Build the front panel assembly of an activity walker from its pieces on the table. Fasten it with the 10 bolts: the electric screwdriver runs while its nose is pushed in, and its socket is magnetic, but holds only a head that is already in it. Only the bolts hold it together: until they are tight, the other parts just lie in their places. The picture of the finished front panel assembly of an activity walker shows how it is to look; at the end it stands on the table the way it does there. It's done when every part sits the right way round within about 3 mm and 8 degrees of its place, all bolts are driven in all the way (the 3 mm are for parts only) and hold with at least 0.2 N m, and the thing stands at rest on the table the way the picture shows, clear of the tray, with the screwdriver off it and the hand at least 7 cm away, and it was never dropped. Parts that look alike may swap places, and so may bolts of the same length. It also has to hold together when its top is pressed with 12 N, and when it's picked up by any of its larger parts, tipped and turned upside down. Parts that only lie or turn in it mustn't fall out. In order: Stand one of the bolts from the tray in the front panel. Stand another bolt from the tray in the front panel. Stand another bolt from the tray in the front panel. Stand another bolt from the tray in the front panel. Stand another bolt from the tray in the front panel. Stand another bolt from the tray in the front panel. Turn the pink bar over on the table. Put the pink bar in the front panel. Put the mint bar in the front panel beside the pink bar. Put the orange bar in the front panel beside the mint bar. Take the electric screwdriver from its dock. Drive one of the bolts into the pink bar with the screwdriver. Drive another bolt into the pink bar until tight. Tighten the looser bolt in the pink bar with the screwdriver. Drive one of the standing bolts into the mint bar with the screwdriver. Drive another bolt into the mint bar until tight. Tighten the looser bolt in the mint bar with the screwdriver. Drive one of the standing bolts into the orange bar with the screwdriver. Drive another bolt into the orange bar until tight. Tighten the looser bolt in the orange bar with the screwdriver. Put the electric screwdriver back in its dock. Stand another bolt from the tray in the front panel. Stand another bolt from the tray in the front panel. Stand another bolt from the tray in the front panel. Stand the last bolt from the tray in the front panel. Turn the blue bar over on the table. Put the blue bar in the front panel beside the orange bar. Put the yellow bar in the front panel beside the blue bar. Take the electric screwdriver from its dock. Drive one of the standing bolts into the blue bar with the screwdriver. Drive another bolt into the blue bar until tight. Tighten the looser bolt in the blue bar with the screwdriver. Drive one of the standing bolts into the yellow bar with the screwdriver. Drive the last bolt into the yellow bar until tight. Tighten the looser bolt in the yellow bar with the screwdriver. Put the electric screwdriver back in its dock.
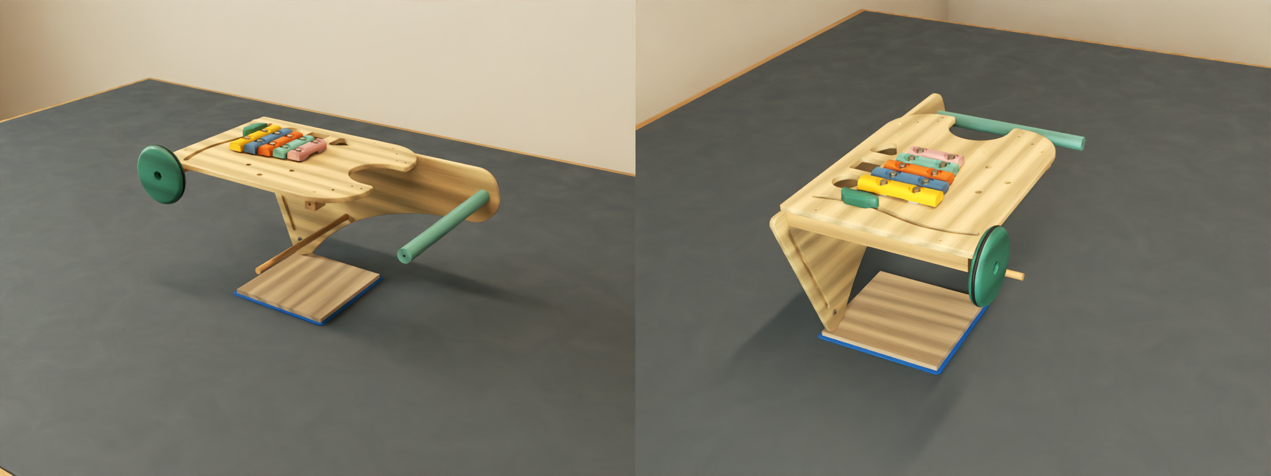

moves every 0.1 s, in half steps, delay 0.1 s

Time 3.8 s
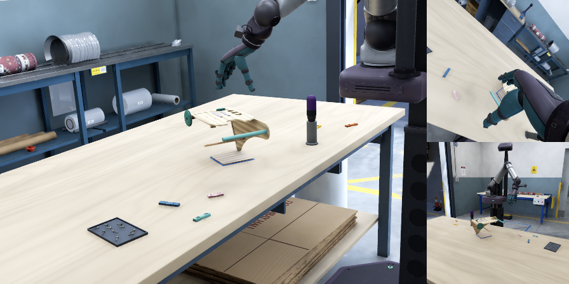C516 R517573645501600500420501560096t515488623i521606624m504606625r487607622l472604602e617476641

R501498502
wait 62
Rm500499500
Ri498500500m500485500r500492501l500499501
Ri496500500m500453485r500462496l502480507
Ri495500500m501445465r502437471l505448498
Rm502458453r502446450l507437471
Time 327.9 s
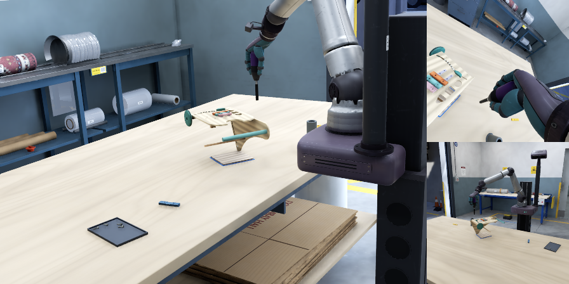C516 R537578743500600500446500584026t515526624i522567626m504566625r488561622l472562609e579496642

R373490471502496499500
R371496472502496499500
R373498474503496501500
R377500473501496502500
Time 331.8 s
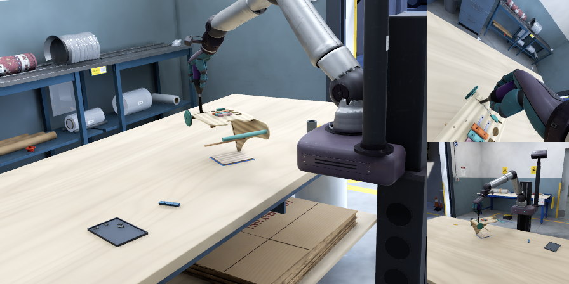C516 R487586732500600501441499581026t515526624i520567626m504566625r488561622l472562609e553505642

hold
hold
hold
R502506499
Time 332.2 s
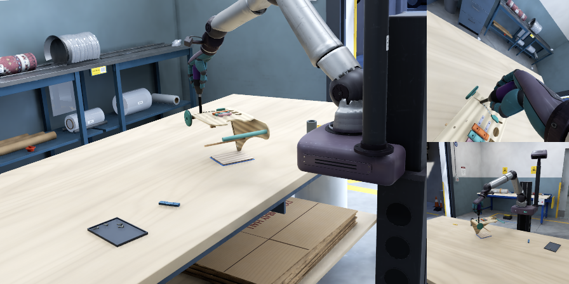C516 R487586732500600501441499581026t515526624i520567625m504566625r488561622l472562609e553505642

R503502498
R503500498
R503500498
hold
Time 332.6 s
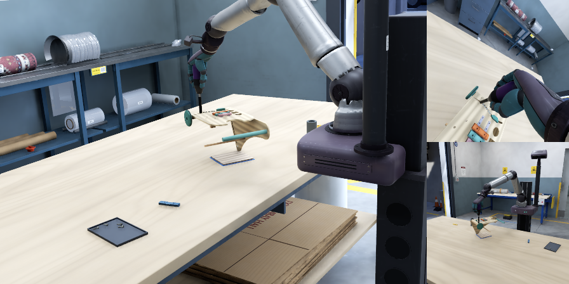C516 R487586732500600501441499581026t515526624i520567625m504566625r488561622l472562609e553505642

hold
hold
Rt503533487
hold
hold
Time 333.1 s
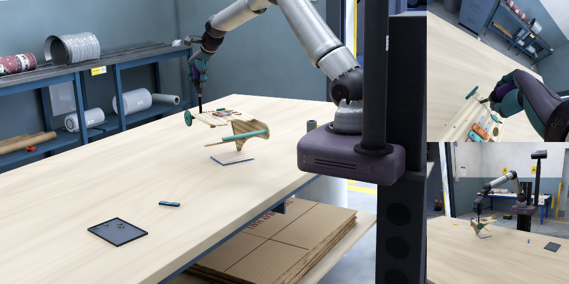C516 R487586732500600501441499581026t515526624i520567625m504566625r488561622l472562609e553505641

hold
hold
R503502501
R502500499
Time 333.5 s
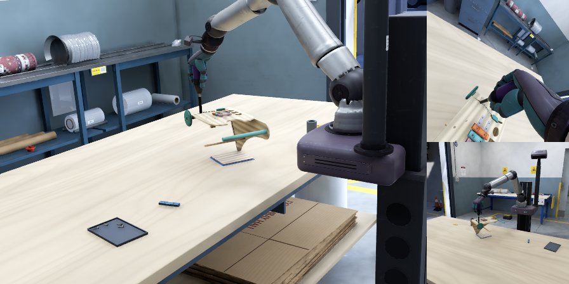C516 R487585732500600501441499581026t515526624i520567625m504566625r488561622l472562609e553505641

hold
hold
hold
hold
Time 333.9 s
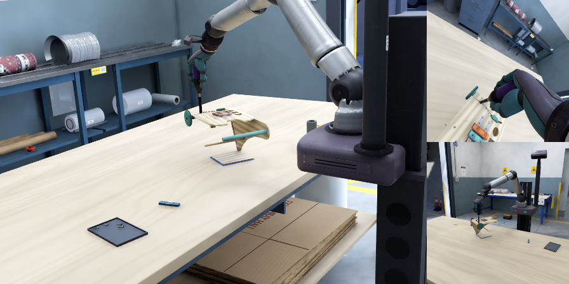C516 R487585732500600501441499581026t515526624i520567625m504566625r488561622l472562609e553505641

hold
hold
hold
hold
hold
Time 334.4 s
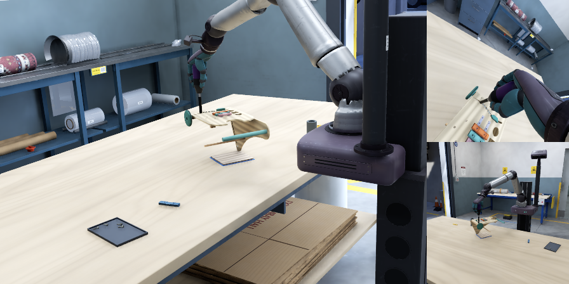C516 R487585732500600501441499581026t515526624i520567625m504566625r488561622l472562609e553505641

hold
hold
hold
R504502499
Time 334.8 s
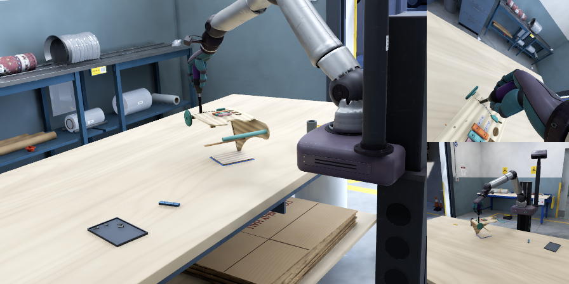C516 R487585732500600501441499581026t515526624i520567625m504566625r488561622l472562609e553505641

R504504499
R506506501
R506508501
R504510499
R504512499
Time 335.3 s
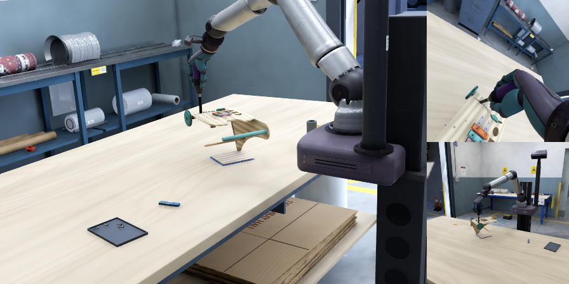C516 R487586732499600501441499581026t515526624i520567625m504566625r488561622l472562609e553505642

R503512501
hold
R502510499499500498500
Rt504534487
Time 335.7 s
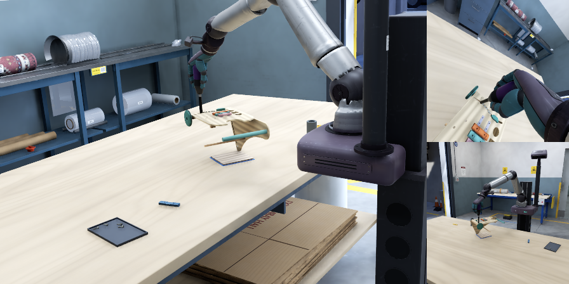C516 R487586732500600501441499581026t514525624i520566625m504566625r488561622l472562609e553506642

R504508499
hold
R504504499
R502500499t505534487
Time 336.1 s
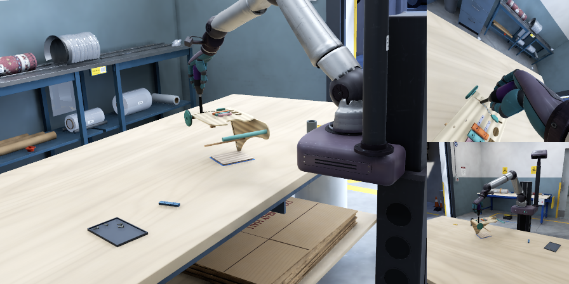C516 R487586732500600501441499581026t514525624i520566625m504566625r488561622l472562609e553506642

R502498499
R502498499
R503500498
hold
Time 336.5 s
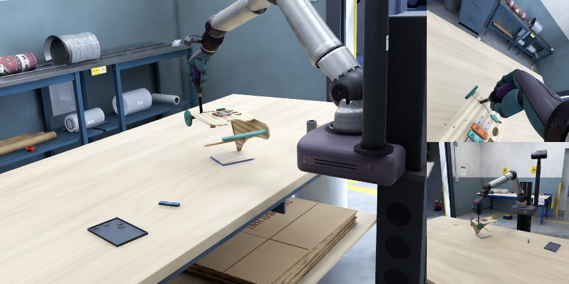C516 R487586732500600500441500581026t514525624i520567625m504566625r488561622l472562609e553505642

hold
hold
hold
hold
hold
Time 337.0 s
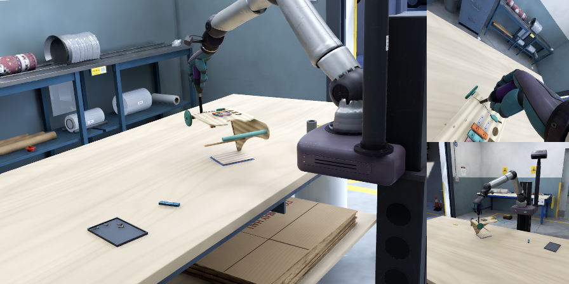C516 R487585732500600500441500581026t514525624i520567625m504566625r488561622l472562609e553505642

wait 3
R503500498
hold
hold
R502502499m501488495
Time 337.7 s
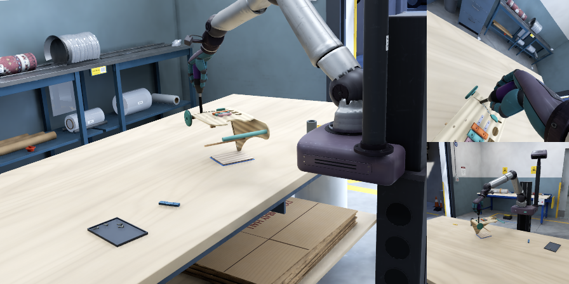C516 R487585732500600501441500581026t514525624i520567625m504566625r488561622l472562609e553505642

hold
hold
hold
R502498499
R503482498
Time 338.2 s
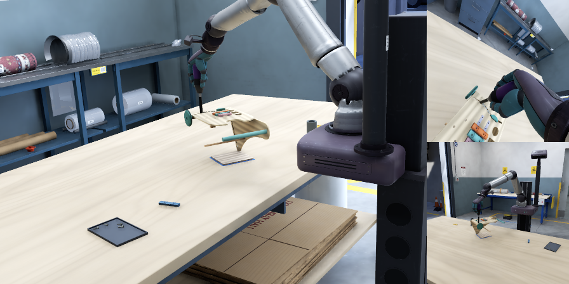C516 R487585732500600501441500581026t515525624i520567625m504566625r488561622l472562609e553505642

R502466499
R503456501
R501456502
R501468502
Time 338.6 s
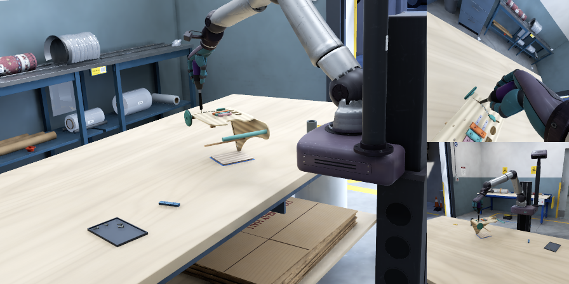C516 R487581732500600500441500581026t515525624i520567625m504566625r488561622l472562609e554504641

R501480502498500501500
R503490501
R503494501
hold
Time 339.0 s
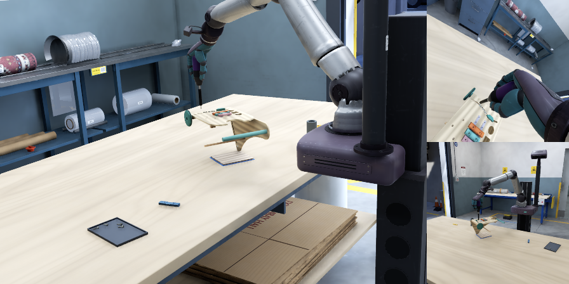C516 R487578733500600499441500581026t515525624i520567625m504566625r488561622l472562609e554504641

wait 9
R506496494
R518496481
R536494464501500502500
R554492448
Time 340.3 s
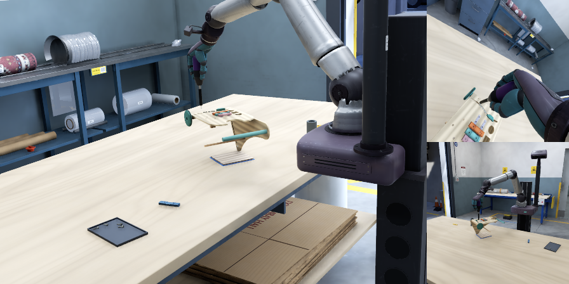C516 R488578732500600500441500581026t515525624i520567625m504566625r488561622l472562609e555503640

R564490437
R564492434
R558494435
R549494446
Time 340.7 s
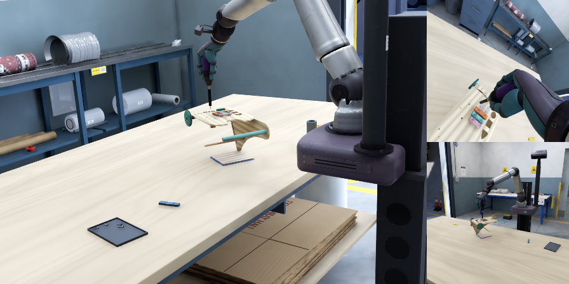C516 R497577722499600500442499581026t515525624i520567625m504566625r488561622l472562609e563495632

R538496460
R525496476
R514498488
R507496496
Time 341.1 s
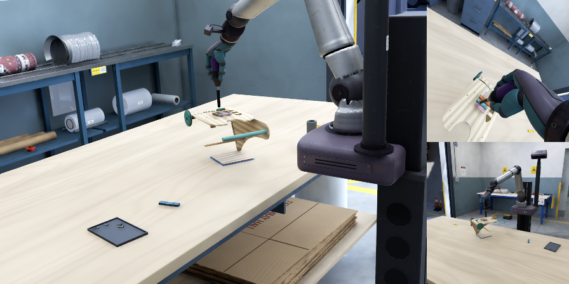C516 R505577714499600500441499581026t515525624i520567625m504566625r488561622l472562609e569491625

hold
hold
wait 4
Ri500479492
hold
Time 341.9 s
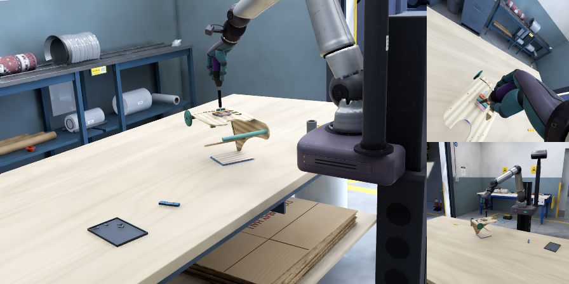C516 R505577714499600500441500581026t515525624i520567625m504566625r488561622l472562609e569491625

hold
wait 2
R503498498
R505504497
R504510495
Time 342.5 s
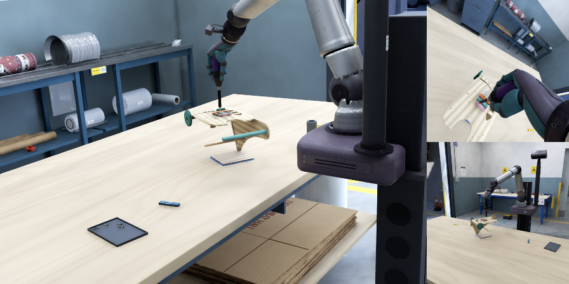C516 R505577714499600500441500581026t515525624i521566625m504566625r488561622l472562609e569491625

R505512497t505534487
R503510498
R503508501
R502506499
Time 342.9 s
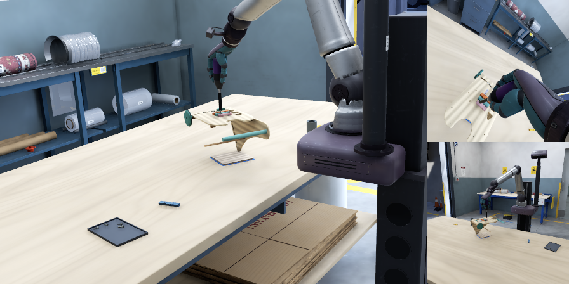C516 R505579714499600500441500581026t516525624i521566625m504566625r488561622l472562609e569491625

R502504499
R502502499
hold
hold
